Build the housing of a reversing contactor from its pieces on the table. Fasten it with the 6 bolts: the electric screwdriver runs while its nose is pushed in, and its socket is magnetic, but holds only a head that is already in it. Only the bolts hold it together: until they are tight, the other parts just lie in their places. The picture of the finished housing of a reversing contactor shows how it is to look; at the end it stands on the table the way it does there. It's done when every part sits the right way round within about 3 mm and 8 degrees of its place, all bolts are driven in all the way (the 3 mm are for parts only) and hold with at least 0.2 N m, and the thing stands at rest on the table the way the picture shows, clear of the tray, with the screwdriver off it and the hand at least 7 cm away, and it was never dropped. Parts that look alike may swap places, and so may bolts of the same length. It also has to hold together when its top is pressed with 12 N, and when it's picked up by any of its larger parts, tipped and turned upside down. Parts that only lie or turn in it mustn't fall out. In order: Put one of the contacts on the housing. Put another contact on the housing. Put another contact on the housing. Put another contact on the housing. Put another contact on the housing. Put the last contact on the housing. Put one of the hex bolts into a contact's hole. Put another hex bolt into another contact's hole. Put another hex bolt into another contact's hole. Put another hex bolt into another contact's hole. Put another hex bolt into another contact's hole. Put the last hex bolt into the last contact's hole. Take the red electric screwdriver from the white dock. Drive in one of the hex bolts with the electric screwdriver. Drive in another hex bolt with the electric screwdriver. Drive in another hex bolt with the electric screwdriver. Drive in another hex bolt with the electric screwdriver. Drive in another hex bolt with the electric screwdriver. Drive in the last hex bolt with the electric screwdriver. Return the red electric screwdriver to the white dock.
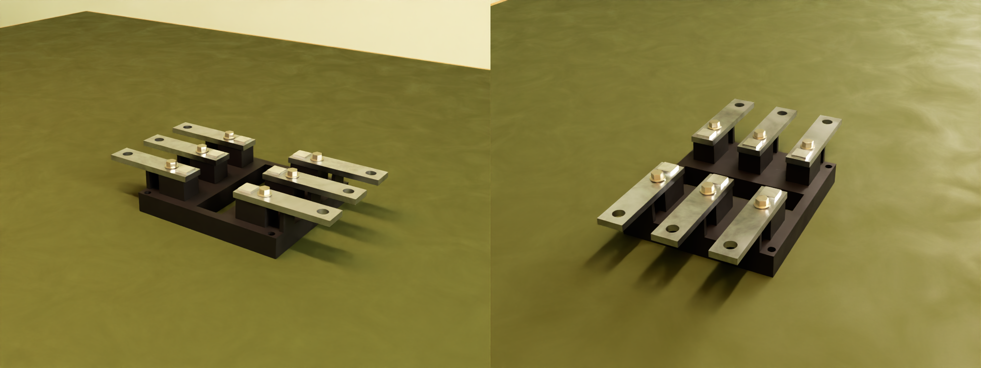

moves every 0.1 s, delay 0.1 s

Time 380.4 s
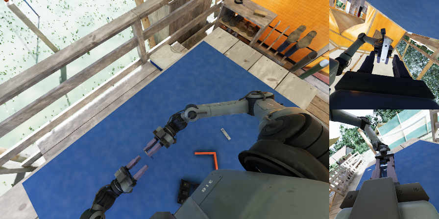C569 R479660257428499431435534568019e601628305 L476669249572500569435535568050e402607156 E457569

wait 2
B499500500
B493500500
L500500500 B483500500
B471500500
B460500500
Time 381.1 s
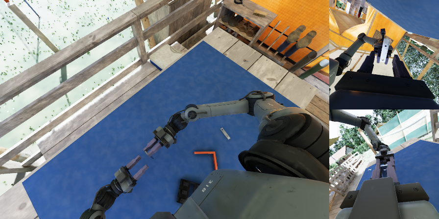C569 R480660257428499431435534568019e602628304 L476670249572500569435534568050e403607155 E457569

B451500500
B445500500
B440501500
B437501500
B436500500
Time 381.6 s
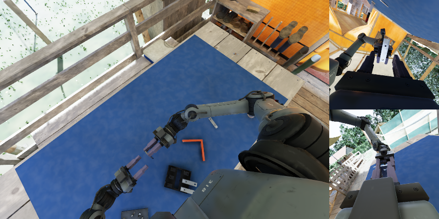C569 R480659256428499431435534568019e602627303 L477668248572500569435534568050e404605154 E457569

B437500500
B440500500
B446500500
B454500500
B462500500
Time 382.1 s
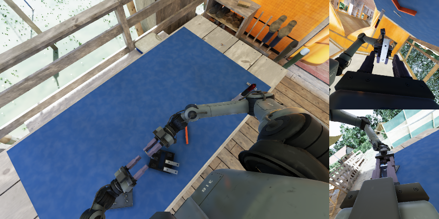C569 R480660254427499431435534568019e602627302 L476669246573500569436535568050e402606154 E457569

B472500500
B483500500
hold
hold
hold
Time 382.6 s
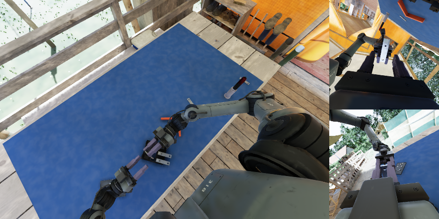C570 R475661253427499431435534568019e597629301 L471670245573500569436535568050e397607153 E457569

hold
hold
hold
hold
hold
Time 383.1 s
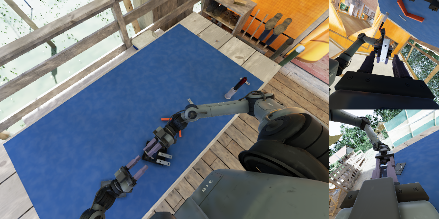C569 R475661253427499431435534568019e597629300 L471670245573500569436535568050e397607153 E457569

hold
hold
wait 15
L501500501500500500488
L502500503
L505500507
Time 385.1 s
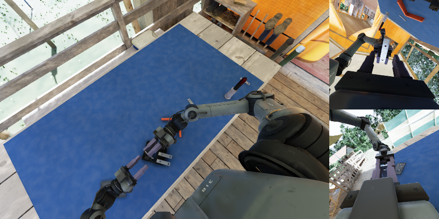C569 R475661253427499431435534568019e597629300 L472670246573500569436535568050e398608153 E457569

L510499511
L512499513501499499500
L511499512
L509500509500500500500
L506500505
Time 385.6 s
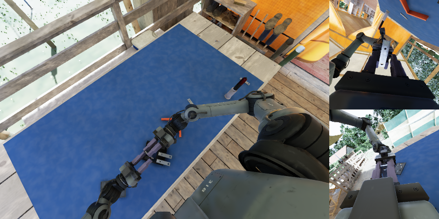C569 R475661253427499431435534568019e597629300 L477670251572499569436535568038e399611157 E457569

L502500502
L501499500
L500499500500500500470
hold
hold
hold
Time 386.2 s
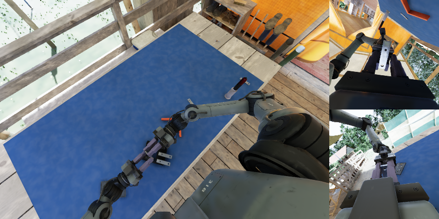C569 R475661253427499431435534568019e597629300 L478670252572499569436535568038e399612158 E457569

hold
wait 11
R500500500500500500526
hold
hold
hold
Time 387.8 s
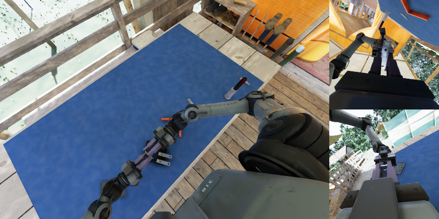C569 R475661253427499431435534568019e597629300 L478670252573499569436534568019e399612158 E457569

hold
hold
hold
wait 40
R500500500500500500539
L500500499
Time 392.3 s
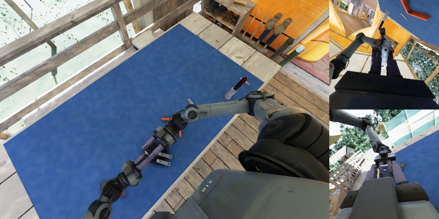C569 R475661253427499431435534568045e597629300 L478670252572499569436534568019e399612158 E457569

R501500501500500500540 L499500498
R503500503500500500540 L495500496
R506500505500500500531 L492501493
R509500508 L491502491502500505500
R513500510 L493504492505500510500
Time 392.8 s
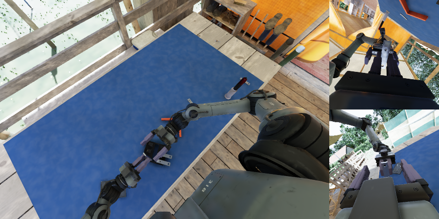C569 R477661255427499431435534568094e598628301 L475670250572500569435534568019e399611156 E457569

R515502512501500499500 L495506496509501518500e493489503
R515505514503500499500 L497508500513502525500
R514511514507499498500 L497508502515504529500
R513518512510499496500 L497509502515505530500
R513523512512499495500 L497510502515506530500e496491502
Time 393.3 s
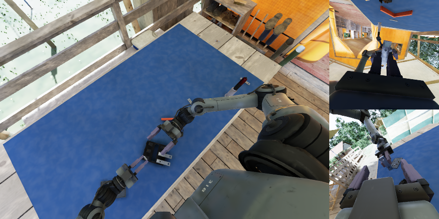C569 R485664262428507431436530570094e604622304 L473674249572515567434488574019e395605157 E457569

R515526512514499494500 L498510501515507530500
R516528512515499494500 L498510501515509530500e497493501
R515528510515498494500 L498509502514510529500
R515527511516498494500 L497509502514511529500
R514526511516498493500 L497509502514513529500e497494507
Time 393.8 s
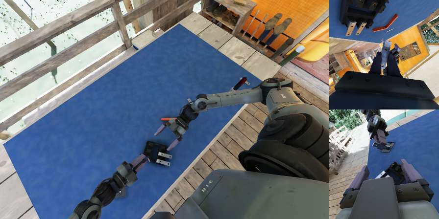C569 R493679268432533435437518575094e606616307 L471680250568537563468437571019e393601159 E457569

R514526512515497493500 L498510501513514529500e498497504
R514527512514496493500 L498510501513515528500
R515526513514497493500 L497509502513517527500
R514523514513497494500 L496509502512518527500
R512519511510497495500 L498509501511519526500e499497511
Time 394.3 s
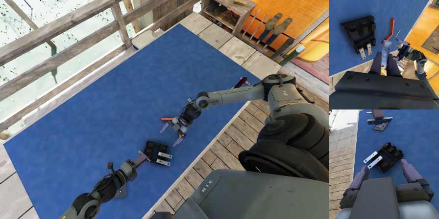C569 R501694275441558444434505575094e606613310 L470685251561556556527419552019e392597164 E457569

R509514508508498496500 L498509501510520526500
R505508504505499497500 L498510500510521525500
R502504502502499499500 L497509501509522524500e499496518
L496509501508523524500e500499515
R500500500 L497510500508524523500
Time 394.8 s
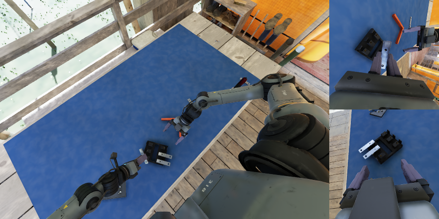C569 R505700278446566448431501573094e606612310 L468690251550573546577438515019e391596173 E457569

L497509501507525522500
L496508502506526521500
L496508501505527521500e503496524
L497508500504527520500
L497508500503528519500
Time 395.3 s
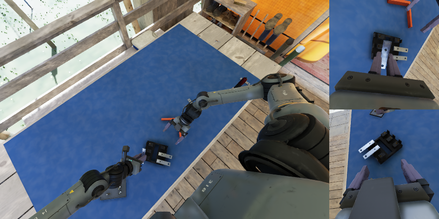C569 R505700278446566448431501573094e606612310 L467695251537586534590475465019e392593185 E457569

L496508501503529518500
L496508500502529517500e508499525
L497508499501530516500
L497508499499530515500e512495530
L496507501499530515500
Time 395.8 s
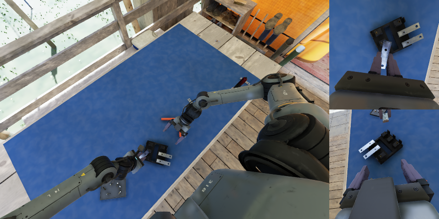C569 R505699278446566448431501573094e606612310 L465700251522595521559504419019e396591201 E457569

L497508501498531514500e515500528
L497508500496532512500
L497507499495532511500
L496507501495531511500
L496510501495526509500
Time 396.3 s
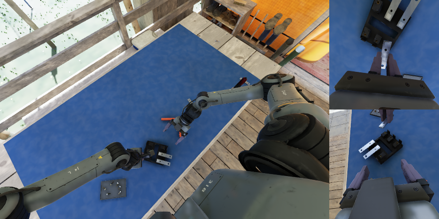C569 R505700278446566448431501573094e606613310 L463704251506600506500506400019e405589217 E457569

L498513500496521506500
L498516499498513503500
L499518499499505501500
L501514500
L501507501
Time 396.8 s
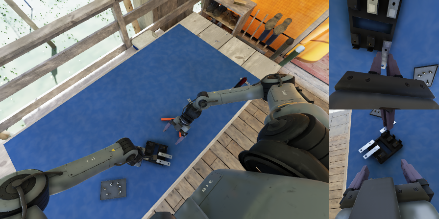C569 R505700278446566448431501573094e606613310 L462713251499600500473500404019e414591226 E457569

hold
R500500500
hold
hold
hold
L500500500
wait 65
L500501500
L500502500
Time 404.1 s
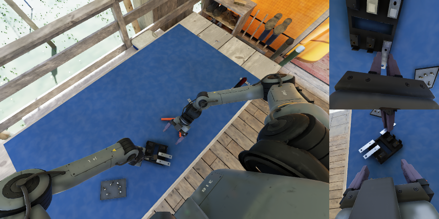C569 R505700278446566448431501573094e606613310 L462714251499600500473500404019e414592227 E457569

L500503500
L500503500
hold
L500500500
hold
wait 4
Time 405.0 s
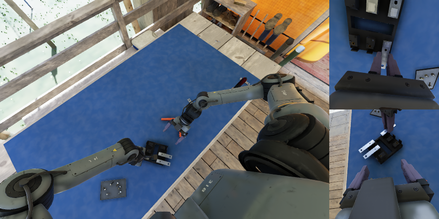C569 R505700278446566448431501573094e606613310 L462715252499600500473500404019e415593227 E457569

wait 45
L500500500
L501501500
L501502500
L500502500
L500502500
L500503500
hold
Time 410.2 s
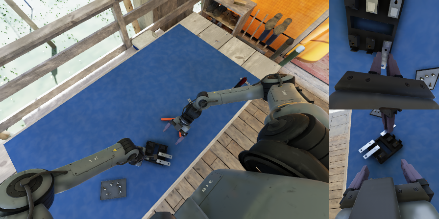C569 R505700278446566448431501573094e606613310 L462716252500600500473500404019e415593227 E457569

hold
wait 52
L500501500
L499500500
L499499500
L500498500
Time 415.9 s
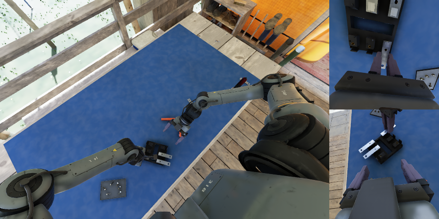C569 R505700278446566448431501573094e606613310 L462716252499600500473500404019e415593227 E457569

L500498500
hold
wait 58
L500501500
L500502500
L500502500
